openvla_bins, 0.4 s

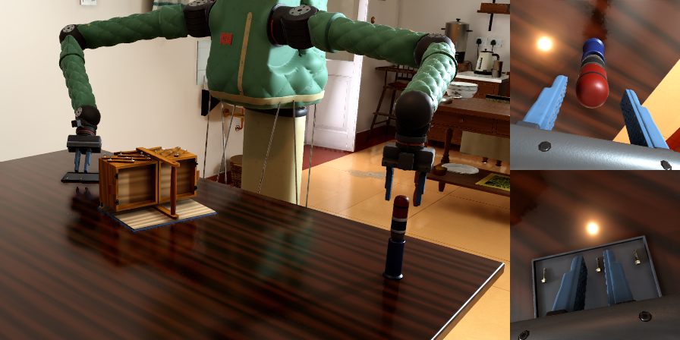R -599 -5 2097, 1 90 -44, -100 -3 -8, 20. L 348 64 1426, -5 96 27, 92 15 -35, 59. Camera 631, 5 -96 -27

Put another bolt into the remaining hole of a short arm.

127 138 131 128 128 128 28 128 128 128 128 128 128 137
